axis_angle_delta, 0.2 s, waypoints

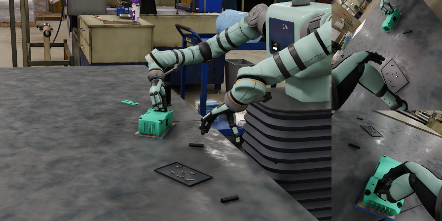R 473 -182 73, -32 20 -93, 64 76 -6, 17, tips 13 23 104, 20 53 105, 6 53 105. L 432 330 130, 0 -1 -100, -51 86 -1, 81, tips 13 18 99, 18 -97 100, 4 -98 101. Base. Camera 902 1530 566, -24 -93 -27, -97 24 3

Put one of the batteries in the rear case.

right position: 0.0 0.0 0.1; gripper: 1.9; thumb: 0.0 -0.2 0.0; index: 0.0 0.1 0.0; middle: 0.0 0.0 0.0
left position: 0.0 0.0 0.0; rotation: 1.00 0.05 -0.01 0.1; thumb: 0.0 0.0 0.0; index: 0.0 0.0 0.0
base: 0.0 0.0 0.0
